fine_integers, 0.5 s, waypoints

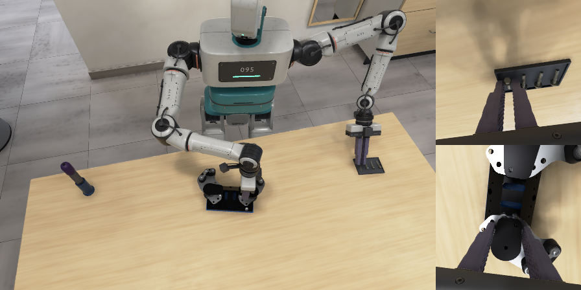R 479 -15 94, 1 0 -100, -99 10 -1, 46. L 333 505 24, 67 2 -74, -3 100 0, 13. Base. Camera 926 -127 1114, -54 1 -84, 4 100 -1
47940,-1453,9401,-21000,23293,-80,4569,33348,50529,2395,-368,24108,104,1336,0,0,0

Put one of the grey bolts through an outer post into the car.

47941,-1453,9700,-21000,23294,-80,6069,33351,50529,2596,-370,24111,103,0,-11,6,0
